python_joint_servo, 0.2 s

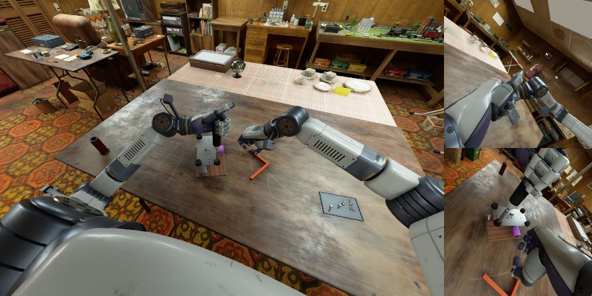R joints 71 19 -77 90 77 -59 -8, 529 77 172, 0 0 -100, 26 97 0, 7, tips 17 31 106, 18 63 108, 6 44 74, -10 40 66, -21 39 59. L joints 10 44 -8 116 115 -48 30, 459 128 324, -26 -96 -5, -96 26 -3, 0, tips 65 -95 79, 22 -35 63, 5 -32 65, -11 -31 64, -28 -42 73. Torso joints 703. Base. Head 22 49. Camera 121 29 651, 60 24 -76, 37 -93 0
right.servo_j([1.236, 0.331, -1.350, 1.575, 1.337, -1.033, -0.135])
right.gripper.move(0.007)
right.move_thumb(0.017, 0.031, 0.106)
right.move_index(0.018, 0.063, 0.108)
right.move_middle(0.006, 0.044, 0.074)
right.move_ring(-0.010, 0.040, 0.066)
right.move_little(-0.021, 0.039, 0.059)
left.servo_j([0.179, 0.765, -0.136, 2.029, 2.012, -0.841, 0.520])
left.gripper.move(0.000)
left.move_thumb(0.065, -0.095, 0.079)
left.move_index(0.022, -0.035, 0.063)
left.move_middle(0.005, -0.032, 0.065)
left.move_ring(-0.011, -0.031, 0.064)
left.move_little(-0.028, -0.042, 0.073)
torso.move(0.703)
base.move(0.000, 0.000, 0.000)
head.move(0.384, 0.862)

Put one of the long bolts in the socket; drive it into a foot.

right.servo_j([1.237, 0.330, -1.350, 1.572, 1.338, -1.033, -0.137])
right.move_thumb(0.018, 0.031, 0.106)
right.move_index(0.018, 0.064, 0.108)
right.move_middle(0.006, 0.043, 0.074)
right.move_ring(-0.010, 0.041, 0.066)
right.move_little(-0.021, 0.040, 0.059)
left.servo_j([0.170, 0.756, -0.134, 2.022, 2.017, -0.844, 0.506])
left.move_thumb(0.064, -0.096, 0.080)
left.move_index(0.022, -0.039, 0.059)
left.move_middle(0.005, -0.036, 0.058)
left.move_ring(-0.012, -0.034, 0.060)
left.move_little(-0.028, -0.041, 0.072)
head.move(0.382, 0.862)
